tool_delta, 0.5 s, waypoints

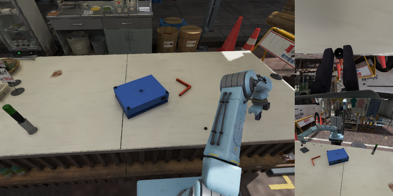R 641 658 490, 27 89 -37, 81 0 58, 16. Base. Camera 704, 0 72 70, 100 0 0

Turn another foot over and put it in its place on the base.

R615406358496548484495 B500500500
